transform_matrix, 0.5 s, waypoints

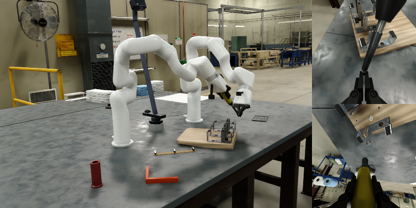R 434 150 253, 14 63 -76, -99 4 -15, 33. L 453 291 124, 11 -60 -79, -98 -18 0, 3. Camera 1361 -1286 538, -71 68 -19, 69 72 -4
right matrix: 0.068 -0.988 0.141 0.434 -0.773 0.037 0.633 0.150 -0.631 -0.152 -0.761 0.253; gripper: 0.033
left matrix: 0.145 -0.983 0.113 0.453 -0.778 -0.184 -0.601 0.291 0.611 -0.001 -0.791 0.124; gripper: 0.003

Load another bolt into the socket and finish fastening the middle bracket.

right matrix: 0.067 -0.988 0.141 0.434 -0.773 0.038 0.634 0.150 -0.631 -0.151 -0.761 0.254; gripper: 0.000
left matrix: 0.145 -0.983 0.113 0.452 -0.778 -0.183 -0.601 0.288 0.611 -0.001 -0.791 0.127; gripper: 0.000
